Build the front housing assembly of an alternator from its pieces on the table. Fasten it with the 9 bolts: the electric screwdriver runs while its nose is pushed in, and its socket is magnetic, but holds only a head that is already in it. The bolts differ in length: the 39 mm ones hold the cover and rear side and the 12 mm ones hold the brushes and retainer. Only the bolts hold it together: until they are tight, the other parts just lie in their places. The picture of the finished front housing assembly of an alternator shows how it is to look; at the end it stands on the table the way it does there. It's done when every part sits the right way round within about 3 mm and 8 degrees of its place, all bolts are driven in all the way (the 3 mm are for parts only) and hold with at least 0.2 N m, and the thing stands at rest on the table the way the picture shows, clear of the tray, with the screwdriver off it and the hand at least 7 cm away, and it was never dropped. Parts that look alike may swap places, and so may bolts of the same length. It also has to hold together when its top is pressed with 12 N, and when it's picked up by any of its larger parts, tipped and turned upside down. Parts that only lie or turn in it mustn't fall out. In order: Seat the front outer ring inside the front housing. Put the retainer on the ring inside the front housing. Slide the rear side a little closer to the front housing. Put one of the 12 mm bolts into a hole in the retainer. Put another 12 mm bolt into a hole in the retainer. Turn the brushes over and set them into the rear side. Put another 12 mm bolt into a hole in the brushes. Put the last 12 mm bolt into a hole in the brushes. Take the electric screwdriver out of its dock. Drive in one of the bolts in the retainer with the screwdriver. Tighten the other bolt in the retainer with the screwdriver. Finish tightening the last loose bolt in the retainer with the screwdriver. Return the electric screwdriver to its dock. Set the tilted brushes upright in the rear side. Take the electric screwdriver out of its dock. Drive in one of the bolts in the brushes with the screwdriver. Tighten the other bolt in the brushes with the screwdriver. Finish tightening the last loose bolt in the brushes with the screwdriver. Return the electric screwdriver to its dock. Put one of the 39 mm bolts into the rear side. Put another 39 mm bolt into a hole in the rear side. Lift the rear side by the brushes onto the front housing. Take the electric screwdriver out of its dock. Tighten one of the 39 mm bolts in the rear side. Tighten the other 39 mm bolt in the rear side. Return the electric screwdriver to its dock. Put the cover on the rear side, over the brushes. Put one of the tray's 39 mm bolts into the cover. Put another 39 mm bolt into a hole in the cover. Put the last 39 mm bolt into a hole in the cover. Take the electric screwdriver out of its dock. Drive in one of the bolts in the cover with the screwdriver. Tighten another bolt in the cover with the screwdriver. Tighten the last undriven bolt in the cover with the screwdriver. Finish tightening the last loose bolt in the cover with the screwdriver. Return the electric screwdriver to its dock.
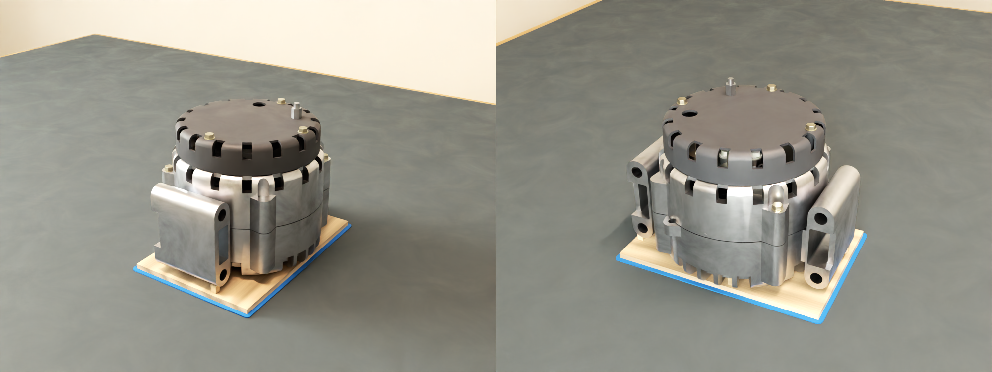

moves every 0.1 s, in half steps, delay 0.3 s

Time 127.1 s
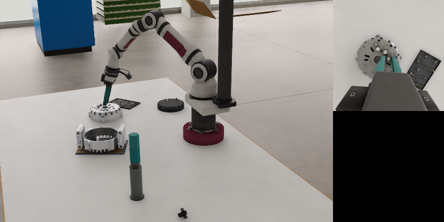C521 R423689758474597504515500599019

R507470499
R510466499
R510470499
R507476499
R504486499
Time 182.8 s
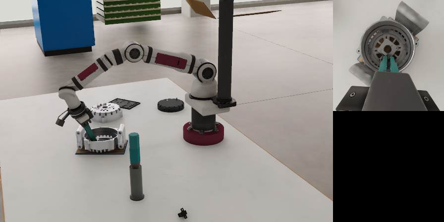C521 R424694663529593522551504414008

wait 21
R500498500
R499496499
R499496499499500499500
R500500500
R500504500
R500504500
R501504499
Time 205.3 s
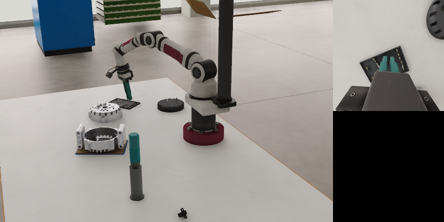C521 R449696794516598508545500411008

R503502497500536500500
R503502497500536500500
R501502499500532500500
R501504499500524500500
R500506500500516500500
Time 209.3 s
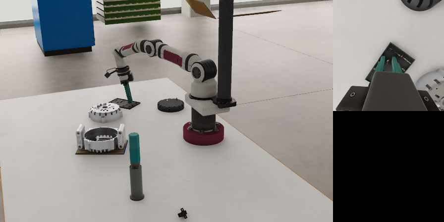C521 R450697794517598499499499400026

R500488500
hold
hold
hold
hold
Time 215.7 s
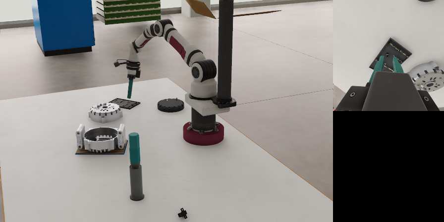C521 R448693793478597499500499400026

R499500499498500537500
R497498500498500537500
R497498500500500535500
R497498500500500535500
R499496501500500535500
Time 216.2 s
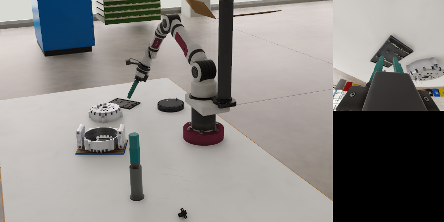C521 R448693793447585499500499400026

R500494503500500535500
R500496503500500533500
R500494503501500528500
R499496501502500523500
R500498500501500518500
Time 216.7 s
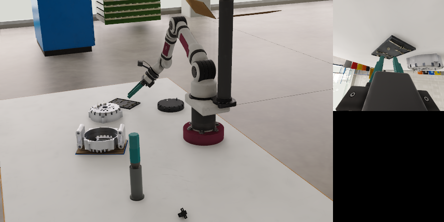C521 R447692794421561499500499400026

R500498500499500511500
hold
hold
hold
hold
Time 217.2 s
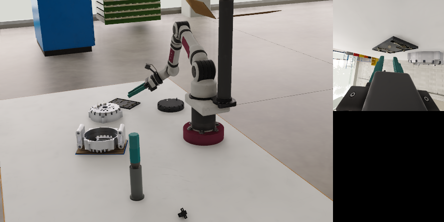C521 R447691794413550500500500400026

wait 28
R500504500500500497487
R499516499500500492500
R499526499501502489500
R499528499501502489500
R499526499500502492500
R500524500
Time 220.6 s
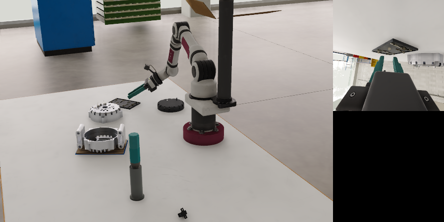C521 R447694794416554500500500400026

R501520501
hold
hold
R501502499500500500487
hold
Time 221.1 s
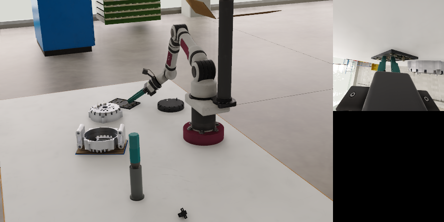C521 R447699794418557501499500400013

hold
R500492500
R500478500
R500472500
R500474500
R500482500
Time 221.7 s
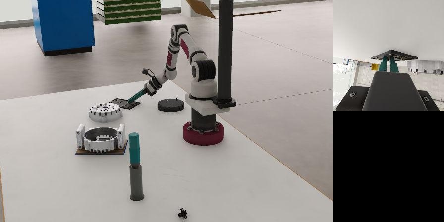C521 R447697794418557501499500400008

hold
hold
hold
hold
hold
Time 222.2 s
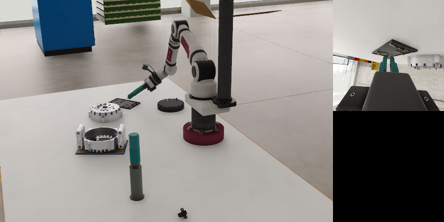C521 R447693794418557501499500400008

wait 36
R496496496500498497500
R485488481500492494500
R473480465500484492500
R461472449501476486500
R456466440501472483500
R457466431502468482500
R461468425505466482500
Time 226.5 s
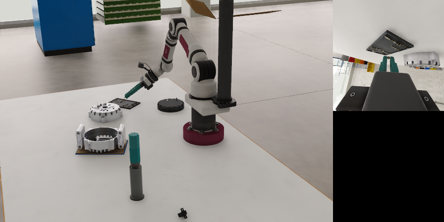C521 R440688785424564491512501401008

R464472422505468482500
R467474422505468482500
R468476423507466480500
R471476424508466482500
R475478425509468483500
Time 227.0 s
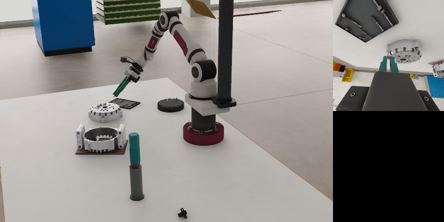C521 R430681765442577475541501409008

R478482428511468485500
R481484425511468485500
R484482423512468484500
R488484422513468485500
R491486422513468488500
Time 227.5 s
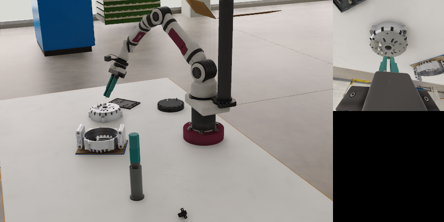C521 R424675744464588469566501425008

R495486423513468488500
R496486425513468488500
R499490428516468488500
R503496429517468490500
R503500432517468492500
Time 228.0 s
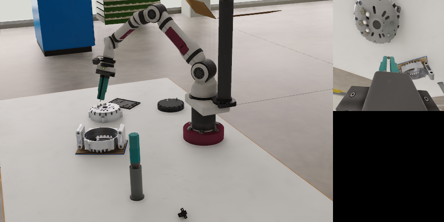C521 R422672723484595475586501449008

R503502432516468494500
R503504432516470494500
R506506432519470494500
R509506432519468497500
R510506434517468498500
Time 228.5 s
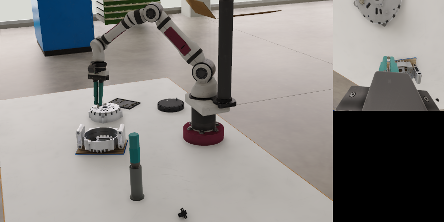C521 R422672706495599488596501473008

R514506436517468498500
R516506437518468499500
R517508439520470501500
R518510440518470502500
R520512441518468502500
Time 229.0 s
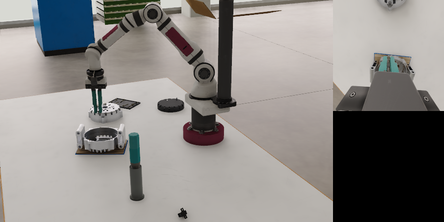C521 R425674688498600506600501504008

R521514443518468502500
R522518444518470505500
R521522446517470506500
R519526450515470508500
R518532457511474506500
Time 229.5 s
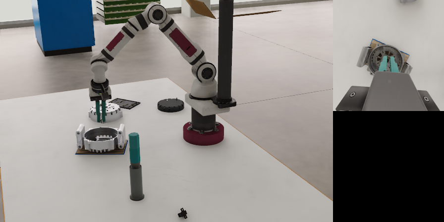C521 R431677672491597524594501533008

R516542470507484505500
R509546483503492503500
R505544493
R501534499
R500518500500500500500
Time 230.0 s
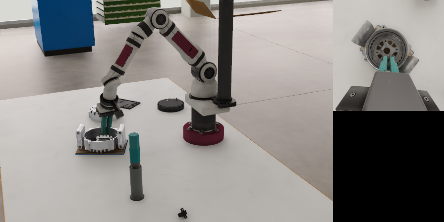C521 R435687662481593531586501550008

hold
hold
hold
hold
hold
hold
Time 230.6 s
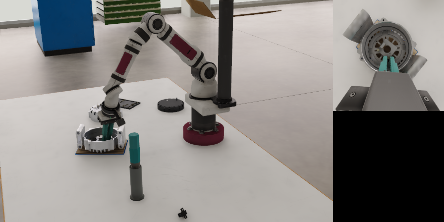C521 R435692662480593531586501551008

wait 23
R500502500
R500504500
R501506499
R501508499500500497500
R501508499
hold
R499504499
R499504499
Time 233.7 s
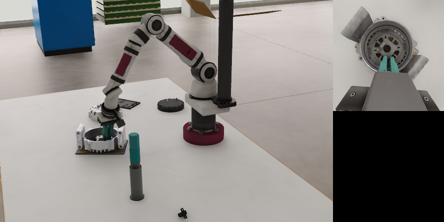C521 R435694662482593531586500551008

R500504500
hold
R500504500
R500504500
R501506501
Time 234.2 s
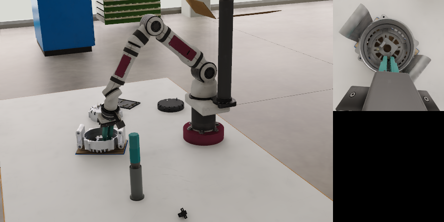C521 R435695662482593531586500551008

R501508501
R500506500
hold
hold
hold
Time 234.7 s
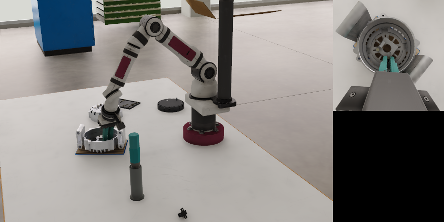C521 R435696662481593531586500551008

hold
hold
hold
hold
R500504500500500500515
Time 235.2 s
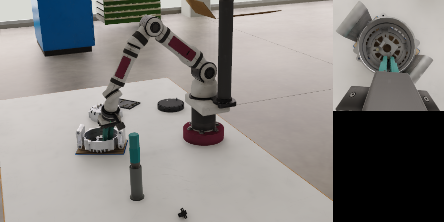C521 R435696662481593531586500551008

R500504500500500500505
hold
hold
hold
hold
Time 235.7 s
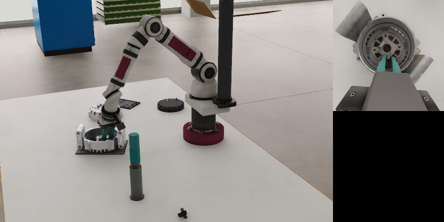C521 R435696662482593531586500551022

R500494500
R501484499
R501470499
R501458499
R500456500
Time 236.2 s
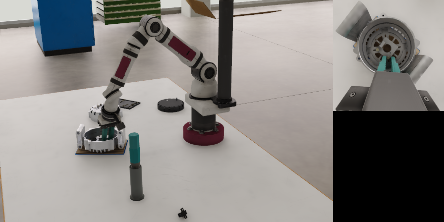C521 R435695662481593531586500551013

R499462501
R497470500
hold
hold
hold
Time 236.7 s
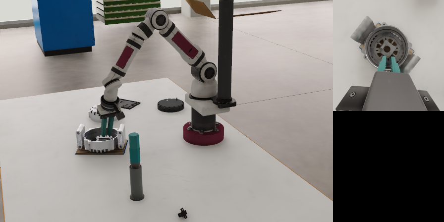C521 R435684662481593531586500551013

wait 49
R501492499500500500522
R507472493
R510450488499500499500
R515430484497500497500
R518418478
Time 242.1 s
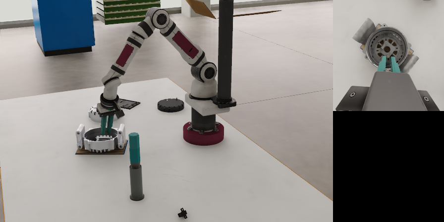C521 R435683661481593531586500551017

R521410476497500497500
R524408473497500497500
R528408469496500496500
R534412463496502496500
R540422452493502495500
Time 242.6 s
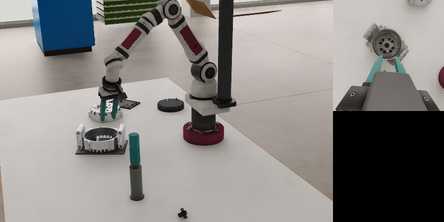C521 R440662656482594528586501551035

R551442440492500494500
R563468429490500492500
R570490425489500491500
R572506424488500490500
R569514421488500490500
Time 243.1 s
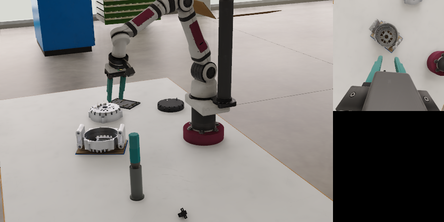C521 R452642642485596523586501551035

R565516417488500492500
R558516409488500492500
R551516405488502492500
R548518405488502492500
R548522407488500492500
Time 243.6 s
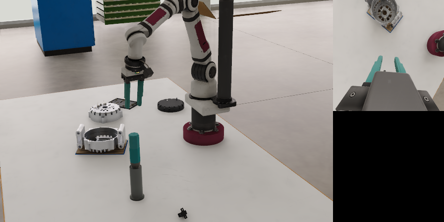C521 R471644618492599512586500551035

R548524410488500492500
R551528413488500492500
R549534415489500494500
R548542416490500495500
R544552417490500495500
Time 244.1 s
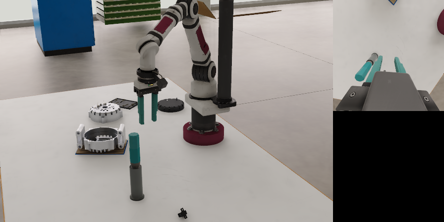C521 R483649596498600504586500551035

R538560420490500495500
R532564422492500497500
R529566425492500497500
R528570426
R525574429494500497500
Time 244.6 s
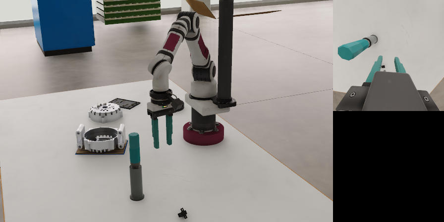C521 R494662574502600499586499551035

R524574435493500498500
R524568443493500498500
R522556450493500498500
R516542461
R511526474496500498500
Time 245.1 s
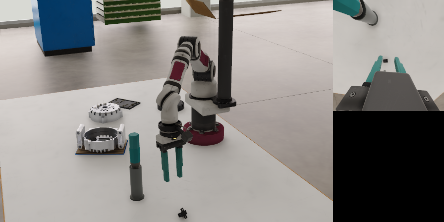C521 R502683554504600495586499551035

R506512486
R502504496
hold
hold
hold
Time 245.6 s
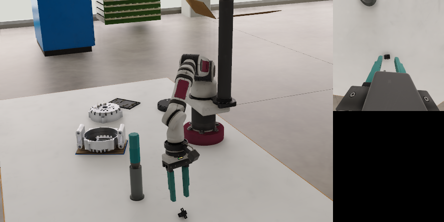C521 R505689548505600493586499551035

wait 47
R500502497500498500500
R500504494500492500500
R502504490499484499500
R502506487497476497500
R503514486499476499500
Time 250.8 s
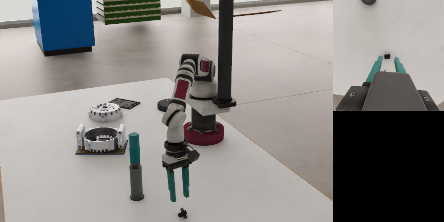C521 R505689548505600493585499552035

R505524487499482499500
R503530492497488500500
R502532493
R502530496
R501524499
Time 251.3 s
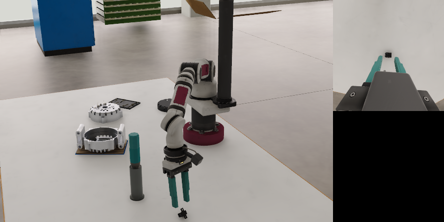C521 R505693545508599493574499567035

R503516500
R501508499
R500502500
hold
R500498500500500500480
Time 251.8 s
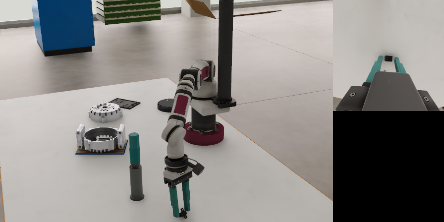C521 R506700544508599492573500568035

hold
hold
hold
hold
hold
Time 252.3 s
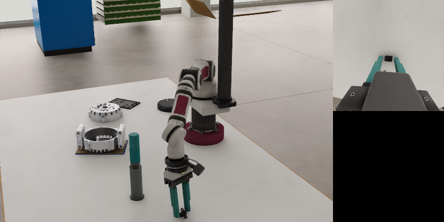C521 R506700544508599492573500568022

R500496500
R500484500500500500490
R499476501
R499476501
R499484499
hold
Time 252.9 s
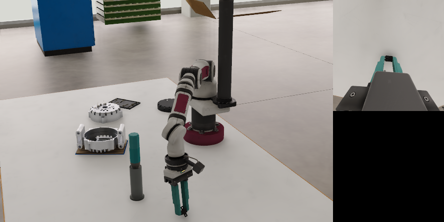C521 R506697544508599492573500568022

R500498500
hold
hold
hold
hold
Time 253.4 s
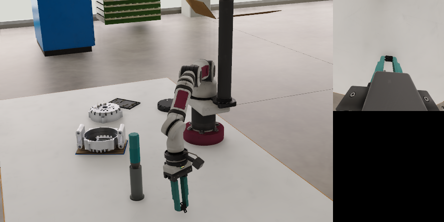C521 R506694544508599492573500568022

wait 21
R501500504
R499500511499500499500
R499500523
R497498535499498496500
R498496548497498494500
R499496558496498496500
R498494566496498496500
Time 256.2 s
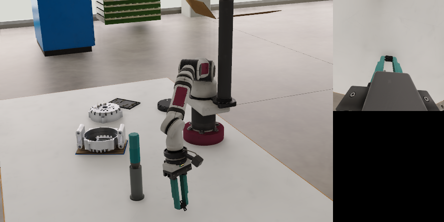C521 R506694548509599490573500568022

R499494571497498494500
R498494578496498493500
R496494585495498491500
R489492589492498488500
R482492590491496484500
